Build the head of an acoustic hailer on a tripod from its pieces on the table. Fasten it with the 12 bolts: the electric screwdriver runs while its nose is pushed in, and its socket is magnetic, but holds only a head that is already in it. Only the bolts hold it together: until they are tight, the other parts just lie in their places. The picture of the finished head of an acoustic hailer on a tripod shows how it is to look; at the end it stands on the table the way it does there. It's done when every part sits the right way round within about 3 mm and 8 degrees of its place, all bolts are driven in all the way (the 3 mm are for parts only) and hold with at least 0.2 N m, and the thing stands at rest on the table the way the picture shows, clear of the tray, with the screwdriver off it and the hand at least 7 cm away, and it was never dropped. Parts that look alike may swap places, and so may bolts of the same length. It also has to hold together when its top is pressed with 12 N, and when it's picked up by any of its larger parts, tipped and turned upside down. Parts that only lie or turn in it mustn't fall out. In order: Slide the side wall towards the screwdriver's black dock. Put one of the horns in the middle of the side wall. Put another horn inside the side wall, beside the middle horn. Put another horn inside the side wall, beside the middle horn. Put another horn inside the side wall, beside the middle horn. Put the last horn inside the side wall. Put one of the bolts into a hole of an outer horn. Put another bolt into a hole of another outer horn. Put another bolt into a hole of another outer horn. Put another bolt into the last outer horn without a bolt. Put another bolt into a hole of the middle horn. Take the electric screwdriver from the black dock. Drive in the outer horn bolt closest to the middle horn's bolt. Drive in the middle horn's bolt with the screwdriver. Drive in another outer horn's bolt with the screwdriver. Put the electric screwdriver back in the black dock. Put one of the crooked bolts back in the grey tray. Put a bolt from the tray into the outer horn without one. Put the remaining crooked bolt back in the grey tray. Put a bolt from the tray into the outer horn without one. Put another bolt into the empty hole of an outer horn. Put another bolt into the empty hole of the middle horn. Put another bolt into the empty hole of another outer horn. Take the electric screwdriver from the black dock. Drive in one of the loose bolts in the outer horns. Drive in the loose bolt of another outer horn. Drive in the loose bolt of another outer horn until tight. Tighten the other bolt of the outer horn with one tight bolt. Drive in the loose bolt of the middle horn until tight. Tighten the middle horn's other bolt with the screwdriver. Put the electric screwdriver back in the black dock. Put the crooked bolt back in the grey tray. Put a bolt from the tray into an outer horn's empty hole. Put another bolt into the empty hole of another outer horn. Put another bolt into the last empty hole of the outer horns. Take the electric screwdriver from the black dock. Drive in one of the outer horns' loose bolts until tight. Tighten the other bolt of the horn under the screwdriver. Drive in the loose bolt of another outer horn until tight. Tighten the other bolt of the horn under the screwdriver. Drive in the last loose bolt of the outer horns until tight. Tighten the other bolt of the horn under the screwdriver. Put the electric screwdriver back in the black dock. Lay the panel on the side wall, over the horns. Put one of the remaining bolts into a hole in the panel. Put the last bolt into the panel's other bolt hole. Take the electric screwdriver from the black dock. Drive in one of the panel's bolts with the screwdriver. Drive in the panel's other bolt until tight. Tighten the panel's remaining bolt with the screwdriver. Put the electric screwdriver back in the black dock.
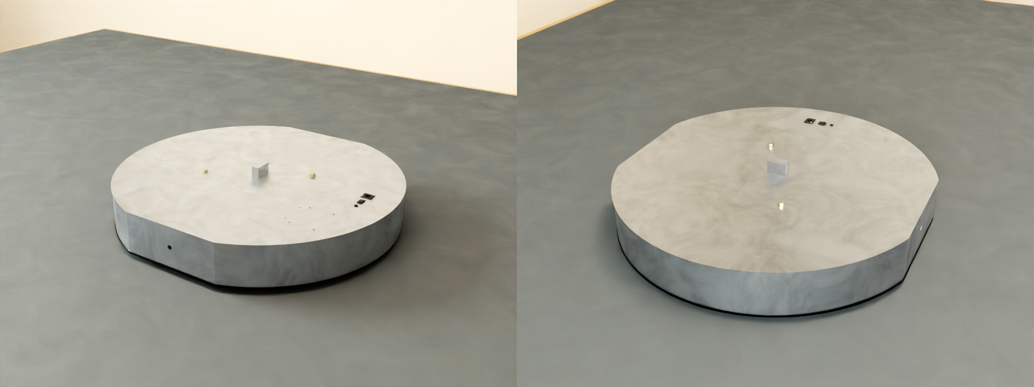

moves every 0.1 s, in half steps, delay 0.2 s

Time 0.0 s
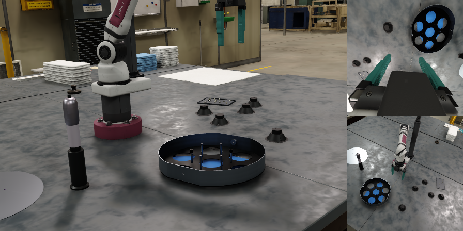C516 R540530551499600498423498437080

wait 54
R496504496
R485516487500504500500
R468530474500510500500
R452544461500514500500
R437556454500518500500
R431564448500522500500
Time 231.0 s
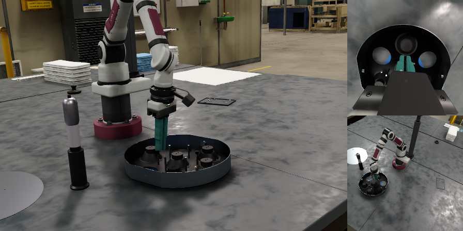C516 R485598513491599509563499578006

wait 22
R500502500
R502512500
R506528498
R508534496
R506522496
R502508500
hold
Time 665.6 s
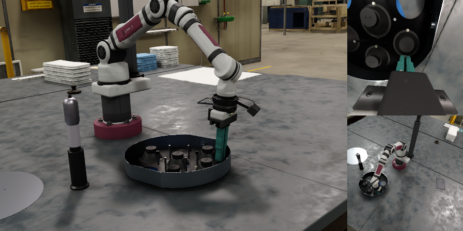C516 R526605508491599509563499578004

hold
hold
hold
hold
hold
hold
R498504502
R498502502
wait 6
R498502500500500500515
R498502500500500500508
hold
hold
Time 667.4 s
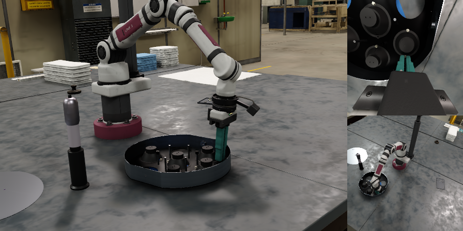C516 R526605508492599508562499578005

hold
hold
hold
hold
hold
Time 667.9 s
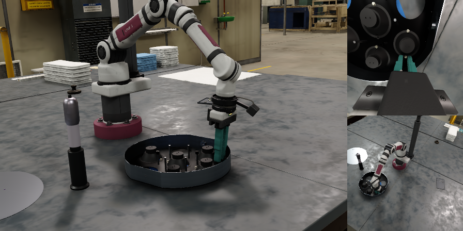C516 R526605508492599508563499578012

hold
hold
hold
hold
R500492502
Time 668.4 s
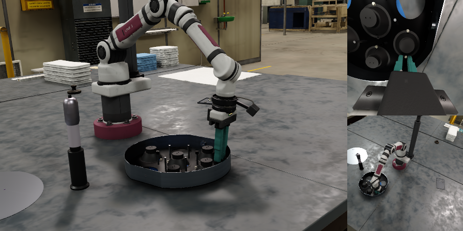C516 R526605508492599508563499578012

R498476504
R496464504
R494466502
R496476500
R498488500
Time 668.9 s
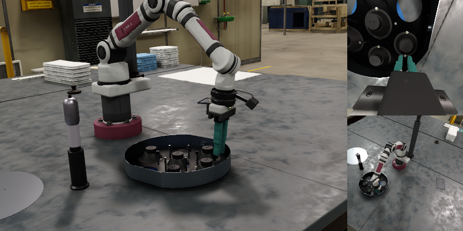C516 R525599508492599508563499578012

R498496500
hold
R500500500
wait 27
R500502500
R502512498
R504524498
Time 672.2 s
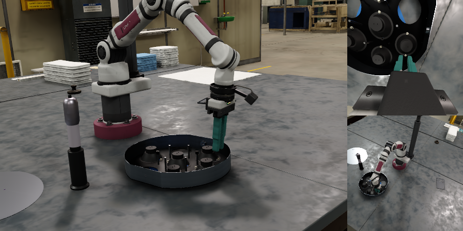C516 R525597508492599508563499578012

R506526498
R506522500
hold
hold
hold
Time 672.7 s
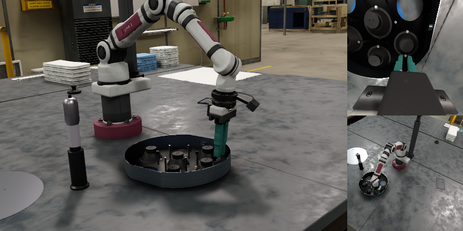C516 R526603508491599508563499578012

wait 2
R500504500
R500510500
R502514500
R502510500
hold
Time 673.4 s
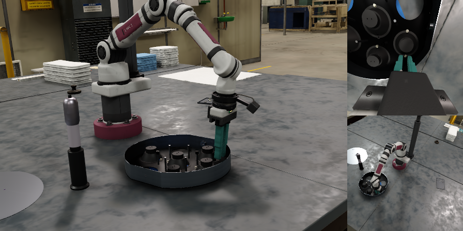C516 R526604508492599508563499578012

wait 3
R500500500500500500496
hold
R500500500500500500496
hold
R500500500500500500497
hold
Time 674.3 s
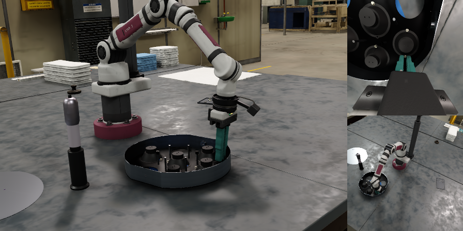C516 R526605508492599508563499578007

hold
hold
hold
R500500500500500500504
hold
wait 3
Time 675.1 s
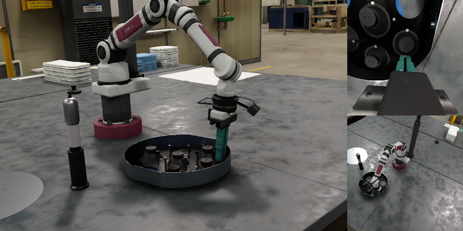C516 R526605508492599508563499578006

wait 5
R500498500
R500492500
R500488500
hold
hold
R500500500
